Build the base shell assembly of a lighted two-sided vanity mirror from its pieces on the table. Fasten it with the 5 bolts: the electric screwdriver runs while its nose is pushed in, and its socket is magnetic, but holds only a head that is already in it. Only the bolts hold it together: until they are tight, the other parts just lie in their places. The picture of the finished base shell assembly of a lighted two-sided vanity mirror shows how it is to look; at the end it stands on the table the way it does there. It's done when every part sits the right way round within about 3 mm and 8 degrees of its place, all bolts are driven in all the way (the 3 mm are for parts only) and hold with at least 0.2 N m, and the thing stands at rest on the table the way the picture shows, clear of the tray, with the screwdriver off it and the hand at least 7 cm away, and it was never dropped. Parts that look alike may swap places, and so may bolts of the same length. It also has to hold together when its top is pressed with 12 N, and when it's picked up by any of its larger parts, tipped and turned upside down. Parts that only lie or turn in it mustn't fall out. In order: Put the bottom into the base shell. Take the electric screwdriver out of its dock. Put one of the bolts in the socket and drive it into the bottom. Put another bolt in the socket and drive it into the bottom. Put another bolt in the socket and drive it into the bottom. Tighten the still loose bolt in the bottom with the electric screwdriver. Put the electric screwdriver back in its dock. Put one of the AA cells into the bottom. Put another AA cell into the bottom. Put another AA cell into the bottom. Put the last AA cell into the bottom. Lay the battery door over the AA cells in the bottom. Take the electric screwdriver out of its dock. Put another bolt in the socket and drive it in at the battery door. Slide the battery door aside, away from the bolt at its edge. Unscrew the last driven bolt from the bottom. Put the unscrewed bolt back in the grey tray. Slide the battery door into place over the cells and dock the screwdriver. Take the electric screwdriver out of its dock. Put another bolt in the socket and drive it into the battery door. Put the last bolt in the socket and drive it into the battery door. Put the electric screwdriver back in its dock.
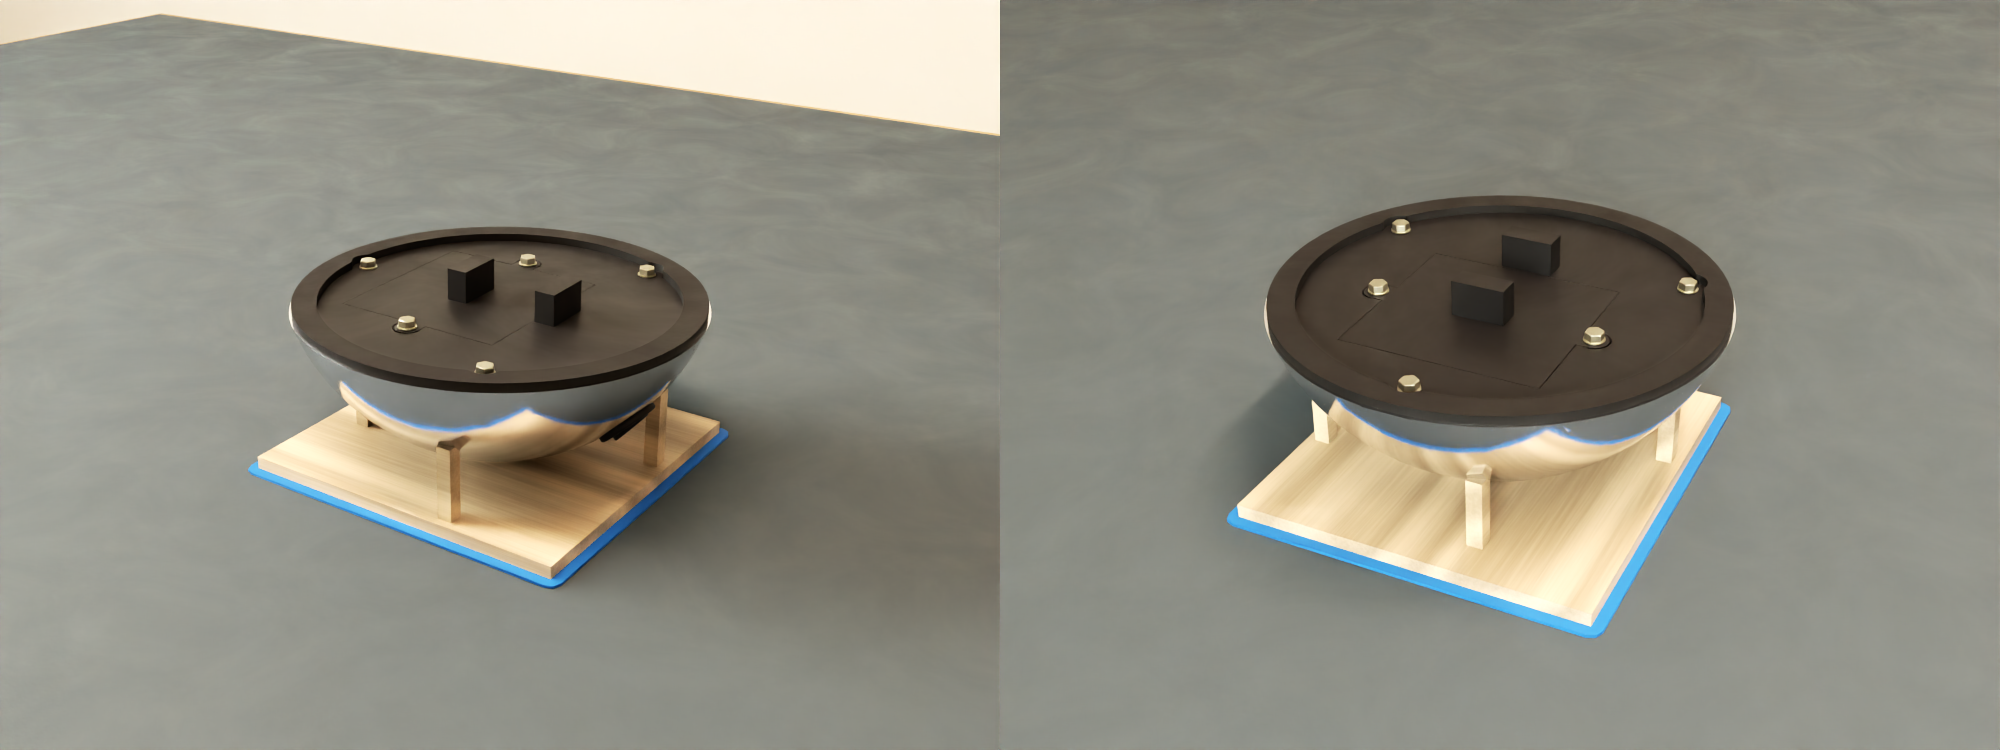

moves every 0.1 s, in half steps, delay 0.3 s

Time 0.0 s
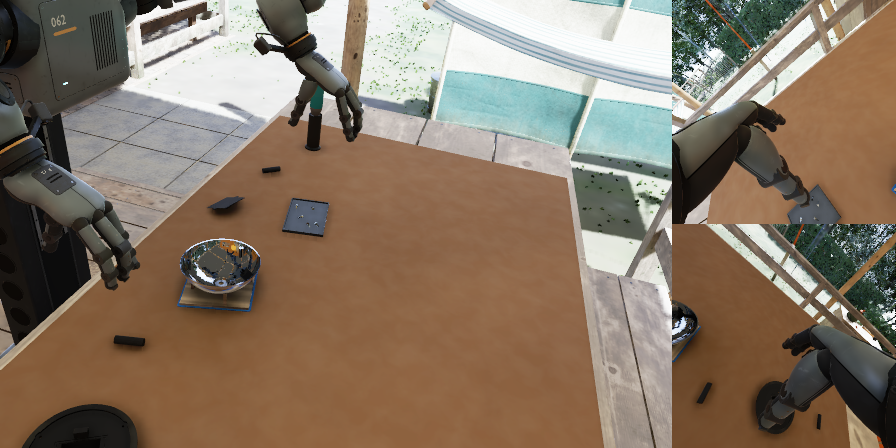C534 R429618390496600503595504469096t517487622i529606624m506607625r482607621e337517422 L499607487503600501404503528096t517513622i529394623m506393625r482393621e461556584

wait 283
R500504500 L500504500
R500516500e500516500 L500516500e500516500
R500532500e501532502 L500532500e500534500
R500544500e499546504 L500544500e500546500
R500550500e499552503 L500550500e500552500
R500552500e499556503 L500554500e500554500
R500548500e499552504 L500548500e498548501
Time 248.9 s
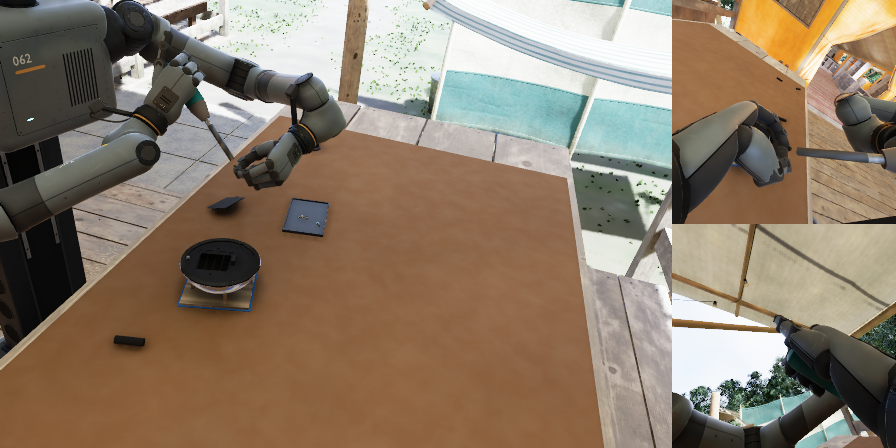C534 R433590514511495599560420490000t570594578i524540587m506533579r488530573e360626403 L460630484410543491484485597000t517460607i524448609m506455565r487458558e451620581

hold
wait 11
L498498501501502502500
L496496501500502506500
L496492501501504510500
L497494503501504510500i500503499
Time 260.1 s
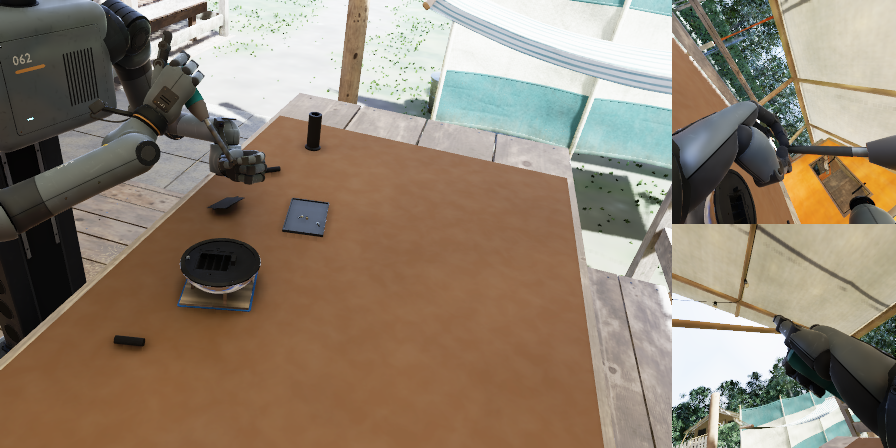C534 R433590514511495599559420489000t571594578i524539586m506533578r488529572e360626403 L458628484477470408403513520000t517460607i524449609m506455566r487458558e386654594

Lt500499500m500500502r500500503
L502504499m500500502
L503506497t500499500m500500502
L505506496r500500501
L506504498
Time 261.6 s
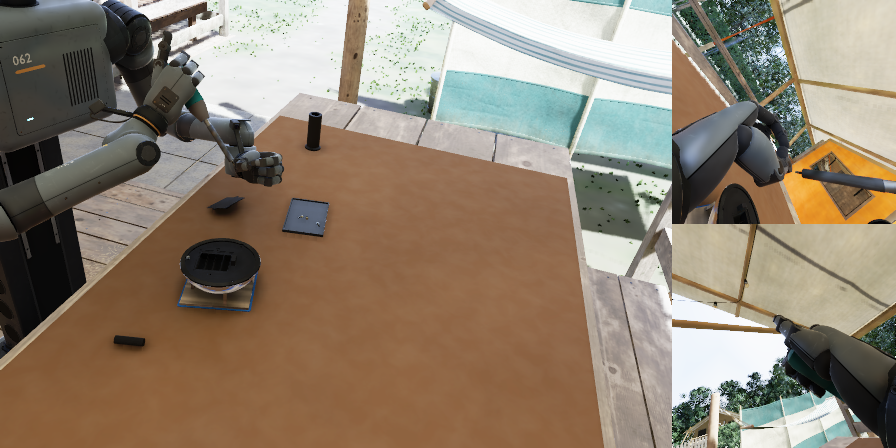C534 R433590514511495599559420489000t571594578i524539586m506533578r488529572e360626403 L467627484477470408403513520000t518460607i524449608m506457572r487459564e393655593

hold
L500500500
hold
hold
hold
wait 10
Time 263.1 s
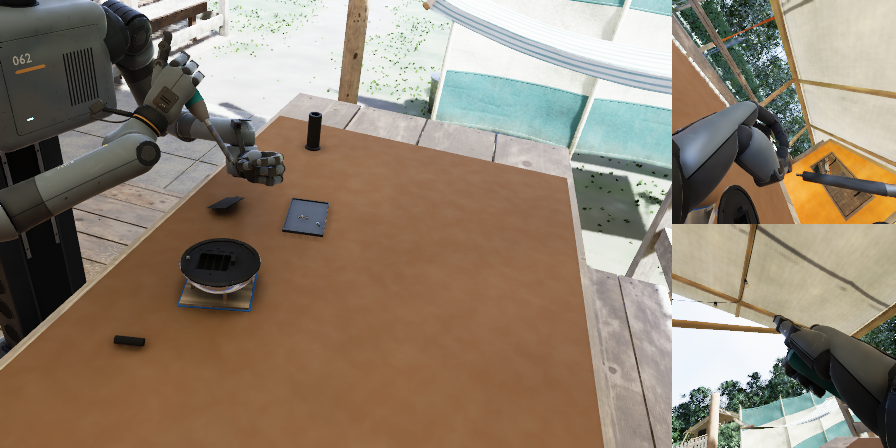C534 R433590514511495599559420489000t571594578i524539586m506533578r488529572e360626403 L468627484477470407403513520000t518460607i524449608m506457572r487459564e394655593

hold
hold
hold
hold
hold
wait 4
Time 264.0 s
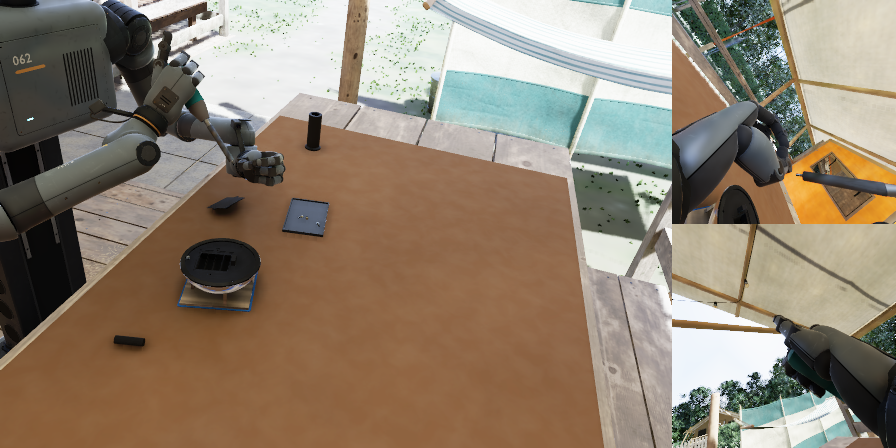C534 R433590514511495599559420489000t571594578i524539586m506533578r488529572e360626403 L468627484477470407403513520000t518460607i524449608m506457572r487459564e394655593

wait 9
L498500501503498497500t501495497i500505497
L498502501506492494500t501489494i499510493m500500498r500500498
R503498497499498503500 L497506503510486492500t501491495i499508495m500500499r500500499
R507498491501498510500 L495510504514484493500t501496498i500503498m500500501r500501501
R519502481505498515500 L495516504520480491500t500504501i500495501m500500504r500501503
R530508470507496521500 L496518506521476488500t500503501
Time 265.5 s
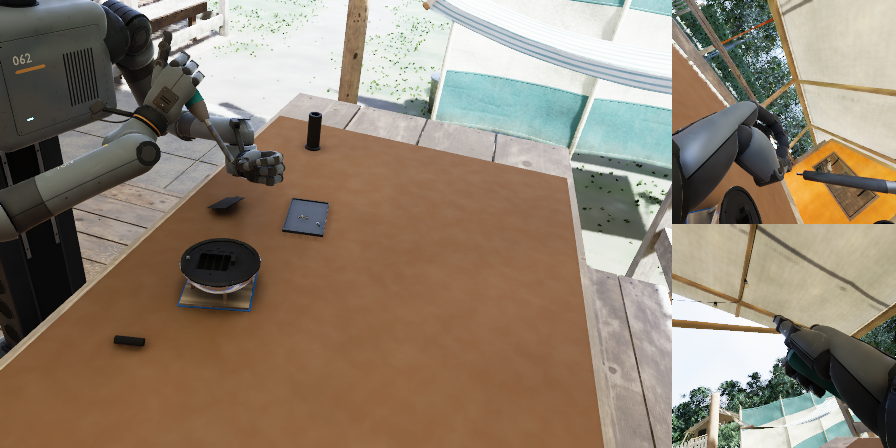C534 R433590514511495599559420489000t571594578i524539586m506533578r488529572e360626403 L468628484479472406403514518000t518459606i524450608m506457572r487459564e394654593

R542516457509494524500 L498522505523474487500t500507501i501492501r500500502
R555520446512494528500 L499524503524474489500t500502501i500497501
R565524439513494529500 L501526504524474491500t500505500i500496500e558444543
R568528435513492531500 L501528504525472493500t500503500
R568528433511492532500 L501528504527472492500
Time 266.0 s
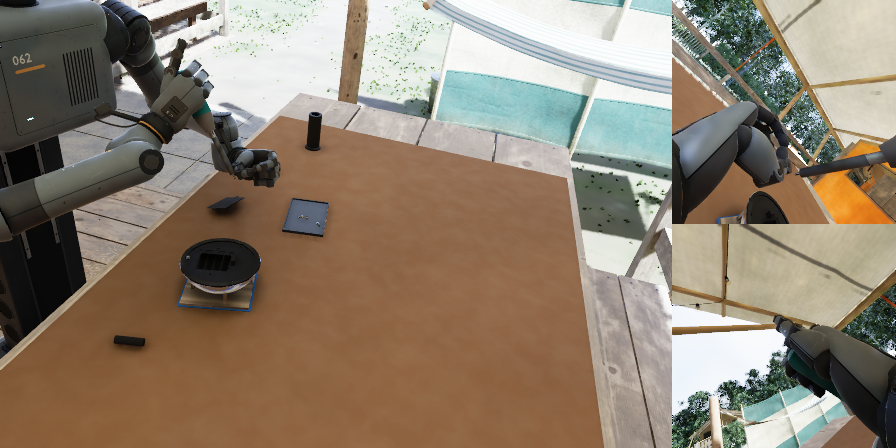C534 R440592507508490599572432487000t571594578i524539586m506533578r488529572e360622401 L467633484497491400402522501000t517462607i525445609m506457574r487460566e397647605

R566528434511494532500 L504530505527474492500
R558524443510494528500 L508530504528474494500
R551524452509494526500 L510530503528474494500
R540520462508496523500 L510530503527474497500
R528518471507498519500 L510532503527474499500
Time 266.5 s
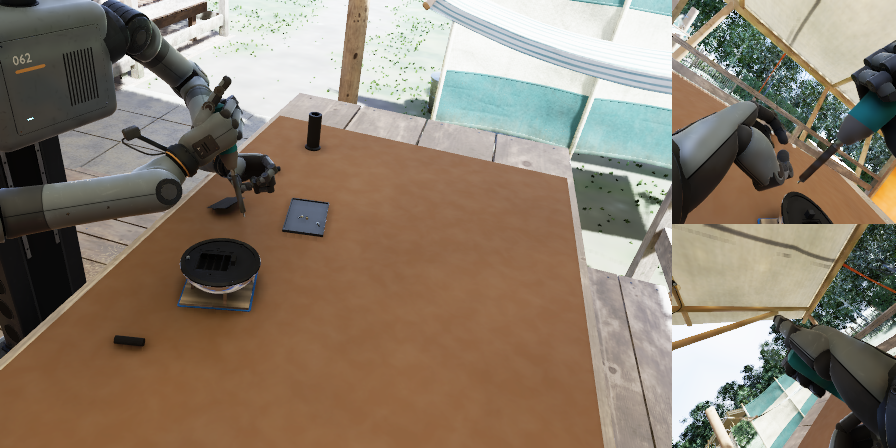C534 R459600490506479598589457486000t571594578i524539586m506533578r488529572e364612397 L469642485522514404406531483000t517466607i525442609m506457575r487460567e410635612

R519512481505498513500 L511530500529476498500
R509510490503498509500 L513530500529476498500
R505506496501498508500 L517532500529476498500
R500500500499500504500 L517530500532478499500
L519530500532478499500
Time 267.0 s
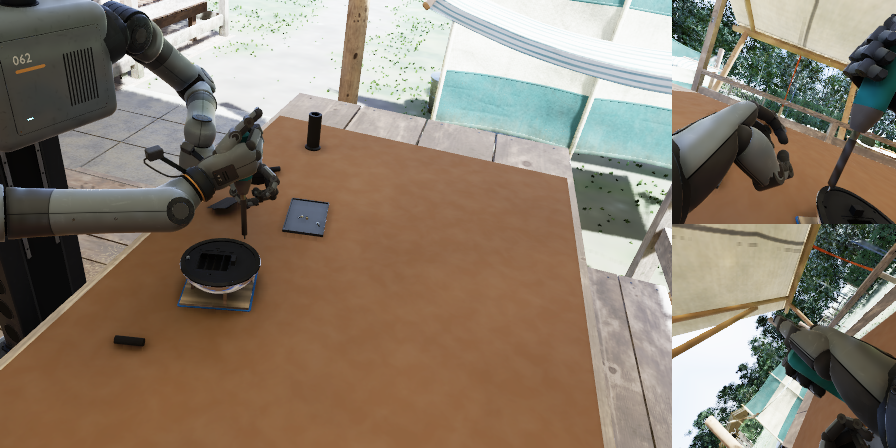C534 R469606480506472596596477487000t571594578i524539586m506533578r488529572e368607397 L473652485545537419413539470001t517466607i525441609m506457575r487460567e414638607

L518530498530478502500
R500498500 L518528498530480502500
L520526497532480501500
L520522497530482502500
L516518497527486503500
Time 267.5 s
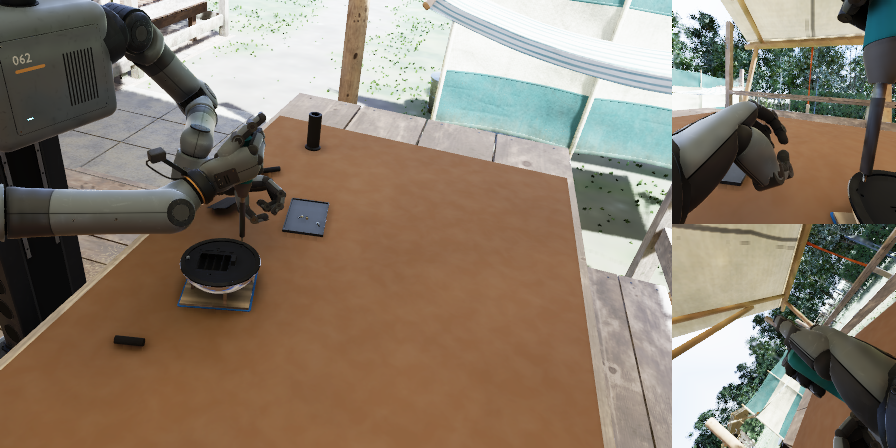C534 R470607480507471595597481487000t571594578i524539586m506533578r488529572e368606397 L479662485560557444420549465001t517466607i525441609m506457575r487460567e418645597

L512512498524488502500
L508508499522490501500
L506506498517492500500
L502504499513494500500
L502500499507496502500
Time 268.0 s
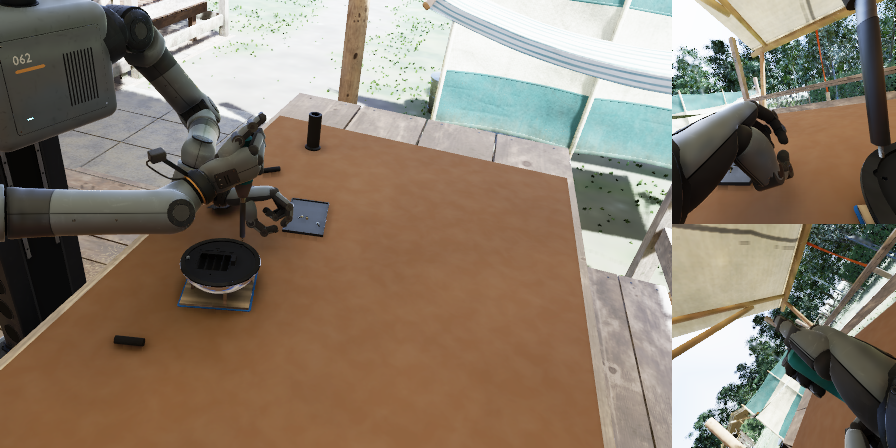C534 R470607479507471595597481487000t571594578i524539586m506533578r488529572e368606397 L484669486565571473424557467001t517466607i525441609m506457575r487460567e422649584

L500498500503498501500
hold
hold
hold
hold
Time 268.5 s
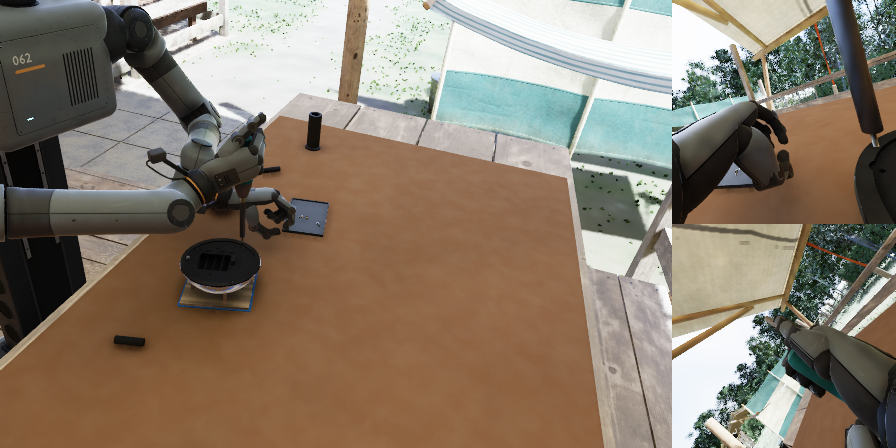C534 R470607479507471595597481487000t571594578i524539586m506533578r488529572e368606397 L485670486565573481425559469001t517466607i525441609m506457575r487460567e423650582

hold
hold
hold
hold
hold
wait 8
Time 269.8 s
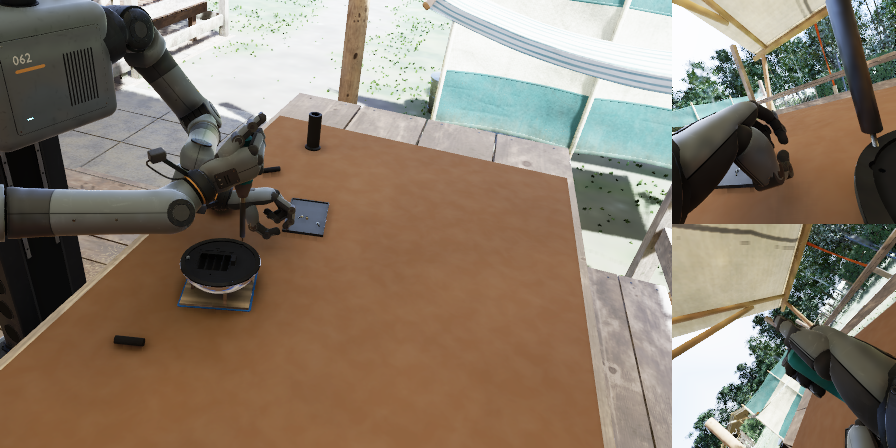C534 R470607479507471595597481487000t571594578i524539586m506533578r488529572e368606397 L485670486566573481425559469001t517466607i525441609m506457575r487460567e423650582

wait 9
R498500501500500500500
R497504497
R496506495503500501500
R496506495
R496506499
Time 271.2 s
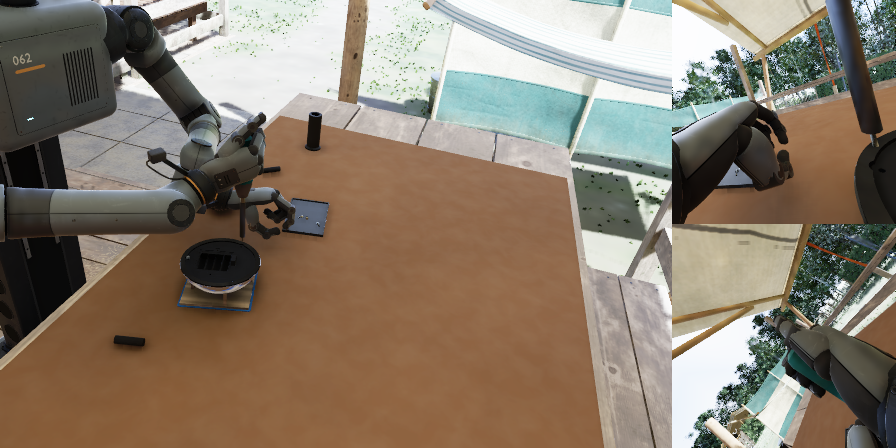C534 R470607479507471595597481487000t571594578i524539586m506533578r488529572e368606397 L485670486566573481425559469001t517466607i525441609m506457575r487460567e423650582

R498506501500500500500
hold
R500500500
hold
R498498501
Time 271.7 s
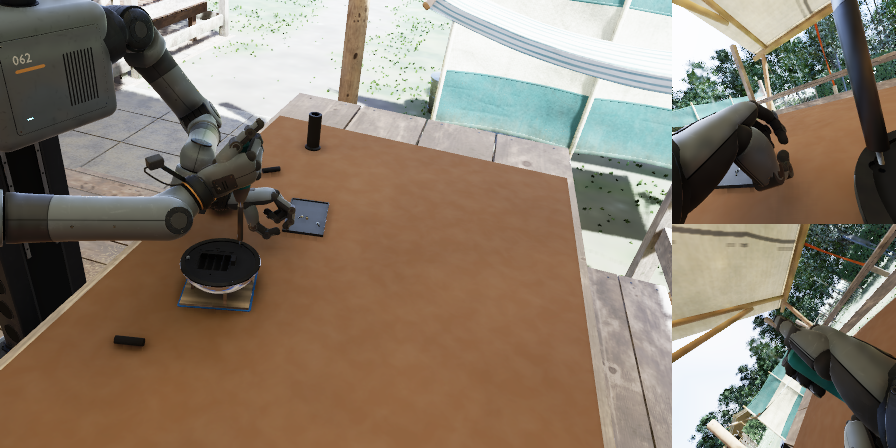C534 R469609478507469595597481487000t571594578i524539586m506533578r488529572e367608398 L485670486566573481425559469001t517466607i525441609m506457575r487460567e423650582

hold
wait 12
R500500500
R502502499
R502502499
R500500500
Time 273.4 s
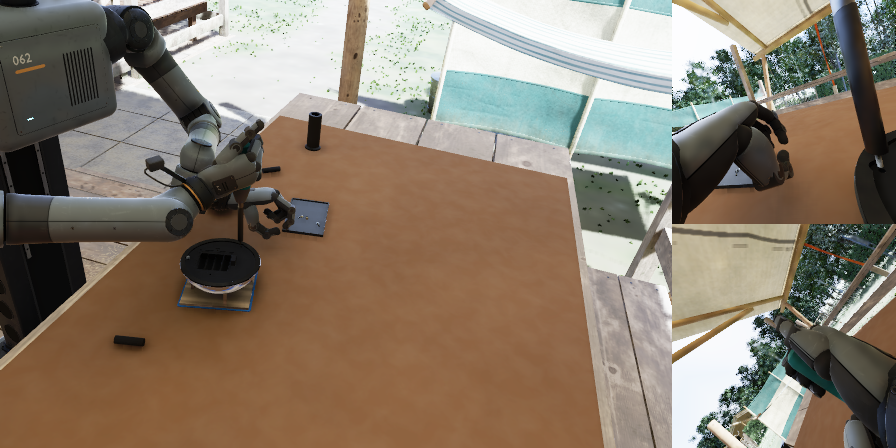C534 R469609478507468595597481487000t571594578i524539586m506533578r488529572e367608398 L485670486566573481425559469001t517466607i525441609m506457575r487460567e423650582

hold
R498498501
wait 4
R498500501
R498502501
R498504501
hold
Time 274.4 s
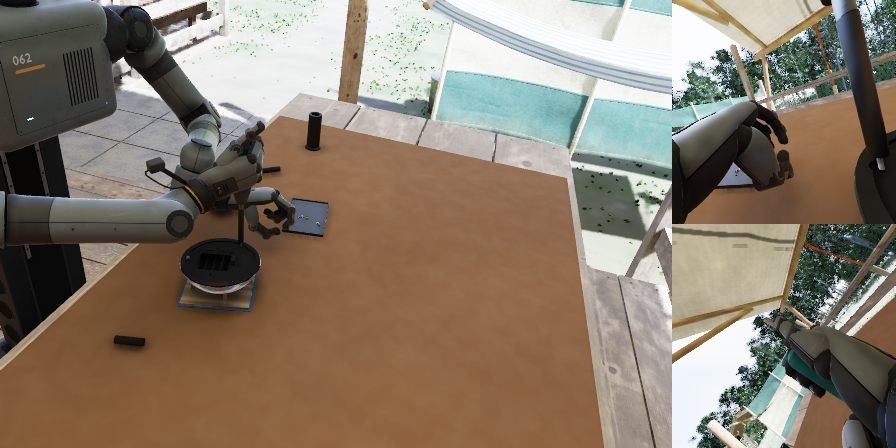C534 R470610478507468595597481487000t571594578i524539586m506533578r488529572e367608398 L485670486566573481425559469001t517466607i525441609m506457575r487460567e423650582

R500504500
R500498500
hold
hold
hold
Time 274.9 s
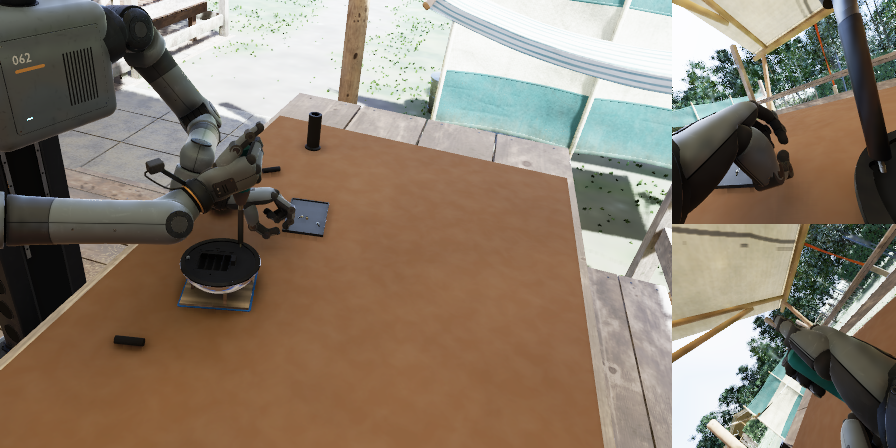C534 R469610478507469595597481487000t571594578i524539586m506533578r488529572e367608398 L485670486566573481425559469001t517466607i525441609m506457575r487460567e423650582

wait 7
R503498501
R505498502
R503500503
R499500504
R495500504
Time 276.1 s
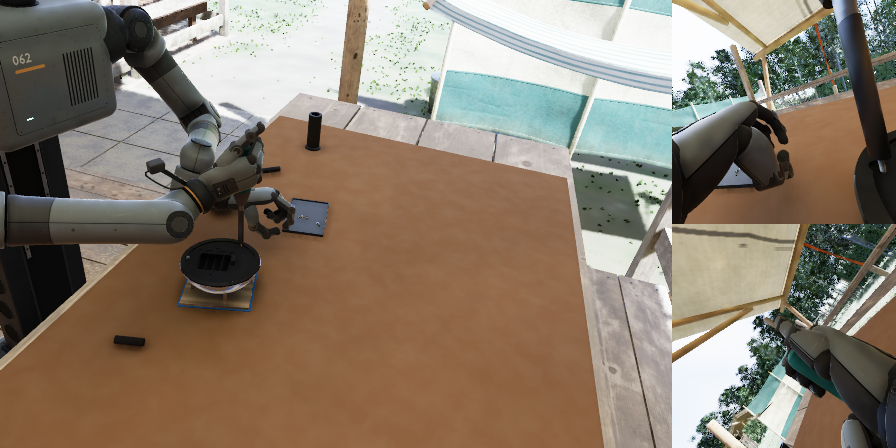C534 R470610478507469595597481487000t571594578i524539586m506533578r488529572e367608398 L485670486566573481425559469001t517466607i525441609m506457575r487460567e423650582

R494498502
hold
R497498499
R497500497
hold
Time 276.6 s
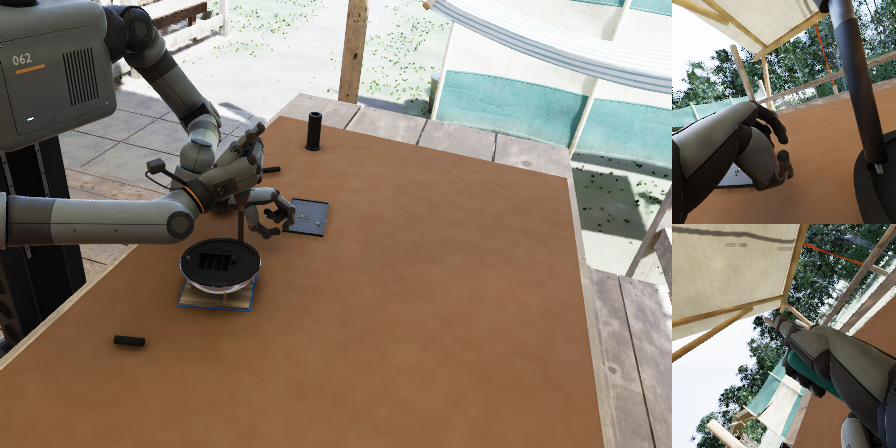C534 R470611479507469595597482487000t571594578i524539586m506533578r488529572e367609398 L485670486566573481425559469001t517466607i525441609m506457575r487460567e423650582

R499500498
R501500497
R504500499
hold
R501498502
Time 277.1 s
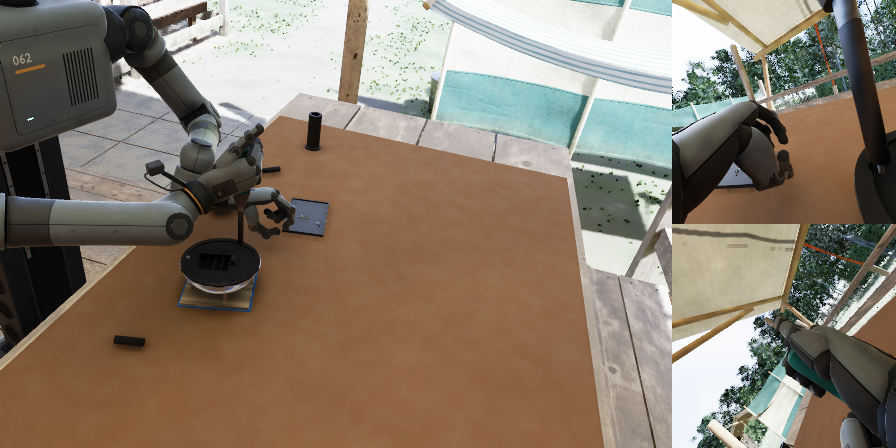C534 R469611478507468595597481487000t571594578i524539586m506533578r488529572e367609398 L485670486566573481425559469001t517466607i525441609m506457575r487460567e423650582

R501498502
R499500503
R497500503
hold
hold
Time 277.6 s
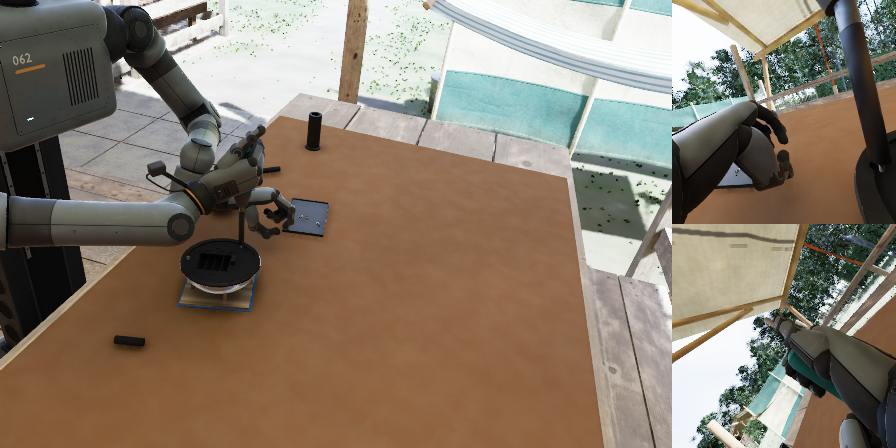C534 R470611478507468595597481487000t570594578i524539586m506533578r488529572e368609398 L485670486566573481425559469001t517466607i525441609m506457575r487460567e423650582

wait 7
R498500501
R498502501
hold
hold
hold
hold
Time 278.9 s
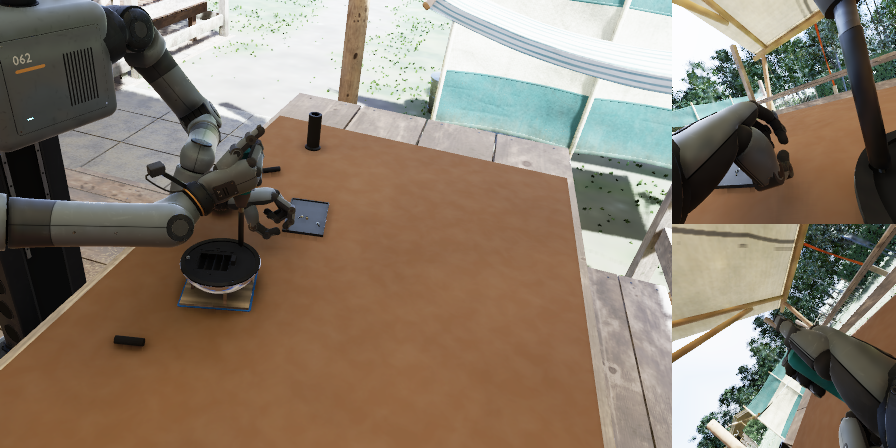C534 R470612478507468595597481487000t571594578i524539586m506533578r488529572e367609398 L485670486566573481425559469001t517466607i525441609m506457575r487460567e423650582

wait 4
R500498500
R501498502
R499498503
R498498505
R496498506
hold
hold
R500500500
R501500497
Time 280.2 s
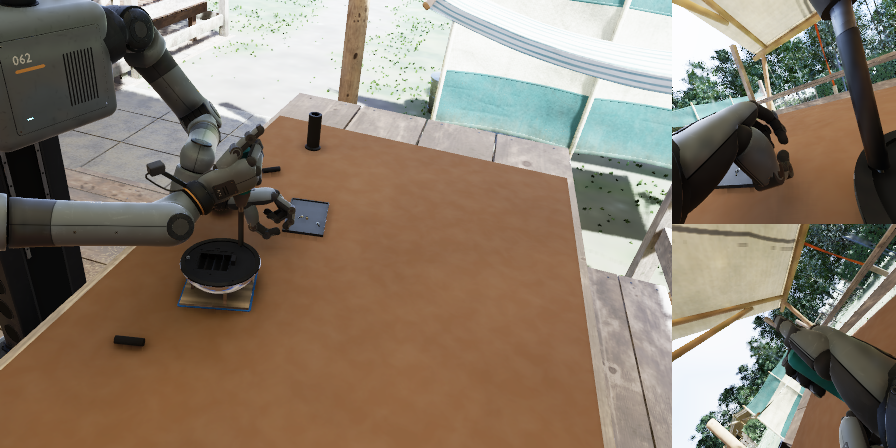C534 R469612479507469595597481487000t571594578i524539586m506533578r488529572e367609398 L485670486566573481425559469001t517466607i525441609m506457575r487460567e423650582

R502498495
R502498495
R502498495
R502500495
R502500495
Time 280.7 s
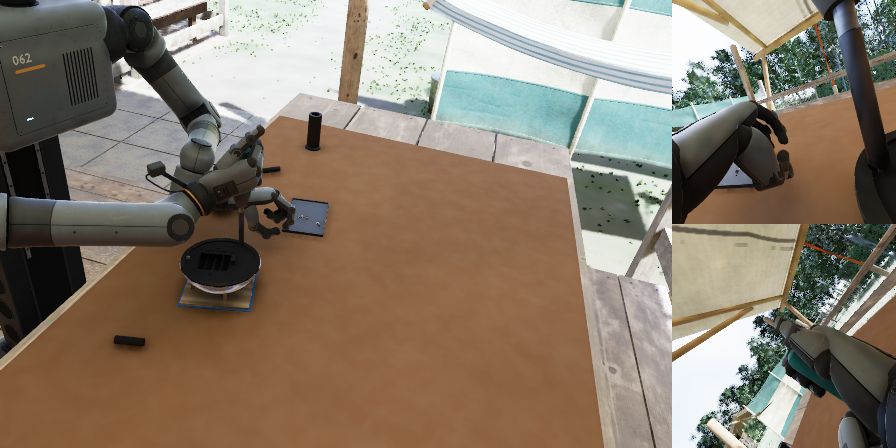C534 R470612478507469595597481487000t570594578i524539586m506533578r488529572e368609398 L485670486566573481425559469001t517466607i525441609m506457575r487460567e423650582

Rm500501492
R500500500
R499500503
R497498503
R497498503
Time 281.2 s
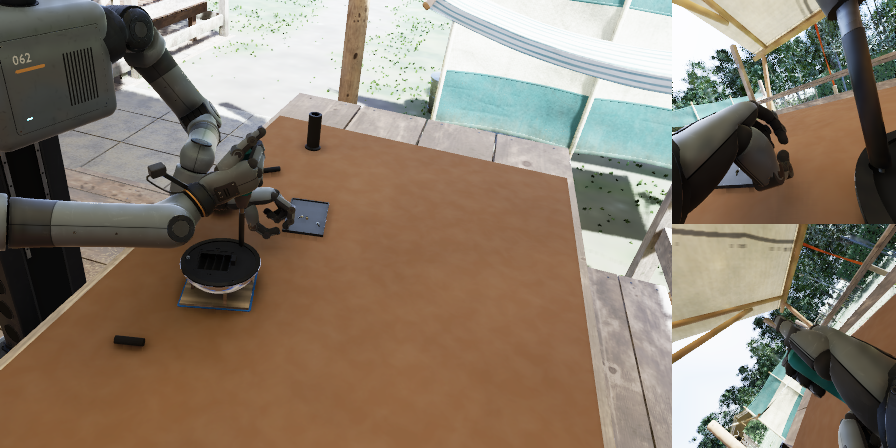C534 R470612478507468594597482487000t570594578i524539586m506533578r488529572e368609398 L485670486566573481425559469001t517466607i525441609m506457575r487460567e423650582

R497498503
hold
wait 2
Re496506501
hold
hold
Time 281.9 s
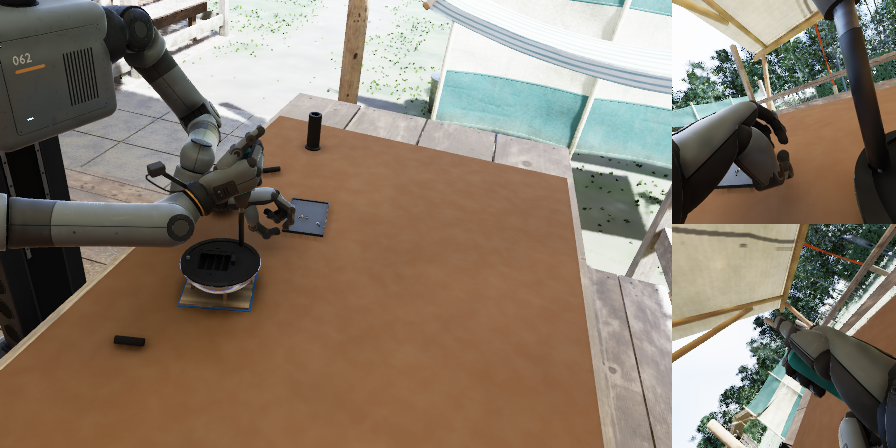C534 R470612478507469595597481487000t571594578i524539586m506533578r488529572e367609398 L485670486566573481425559469001t517466607i525441609m506457575r487460567e423650582

hold
R500500500
R500504500
R498508501
R500510500
hold
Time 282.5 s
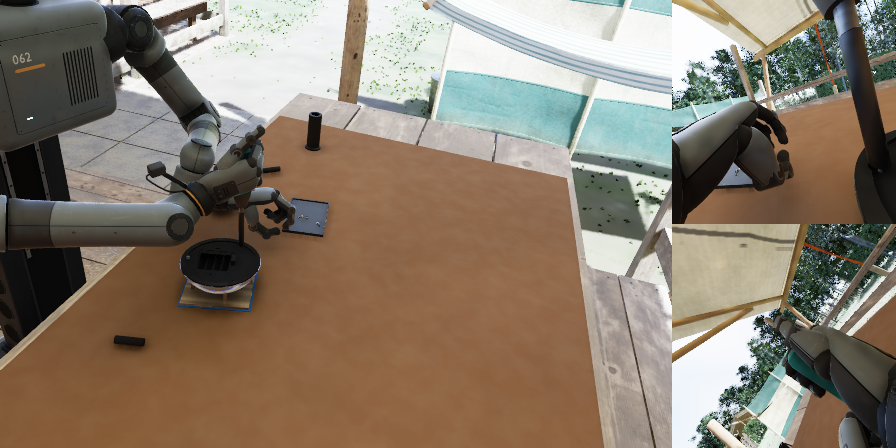C534 R470612478507469595597481487000t571594578i524539586m506533578r488529572e367610398 L485670486566573481425559469001t517466607i525441609m506457575r487460567e423650582

hold
R499508498
R499510498
hold
hold
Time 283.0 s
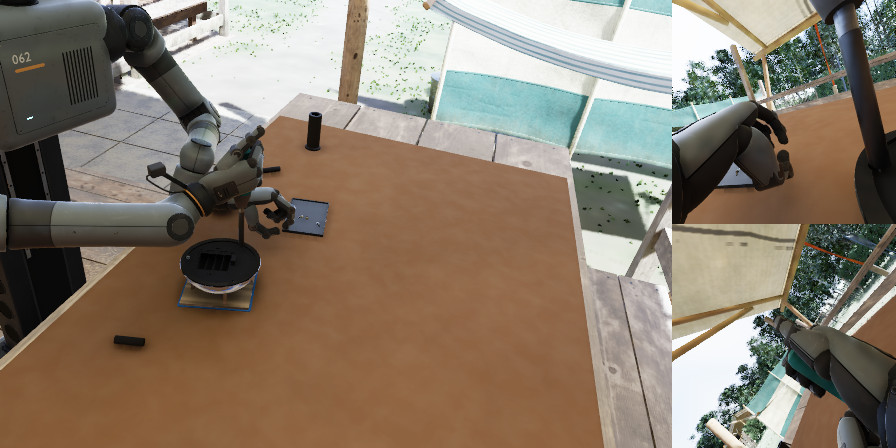C534 R470612479507469595597481487000t571594578i524539586m506533578r488529572e367610399 L485670486566573481425559469001t517466607i525441609m506457575r487460567e423650582

hold
R501508497
R501510497
hold
hold
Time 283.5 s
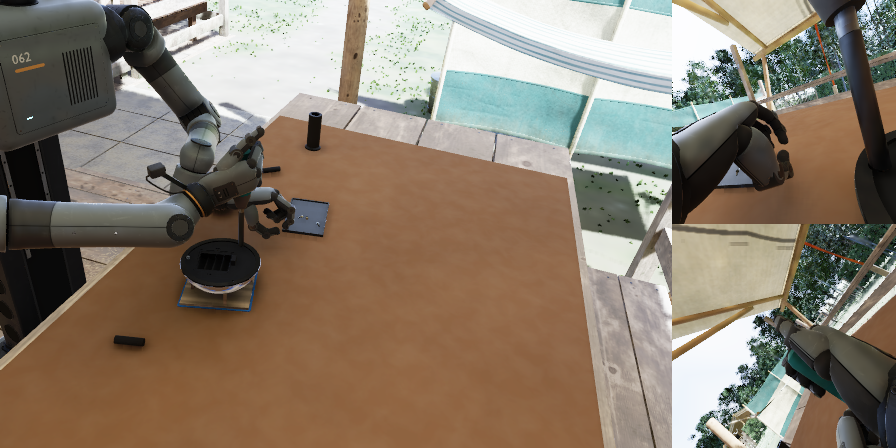C534 R470613479507469595597481487000t571594578i524539586m506533578r488529572e367610399 L485670486566573481425559469001t517466607i525441609m506457575r487460567e423650582

hold
hold
hold
hold
hold
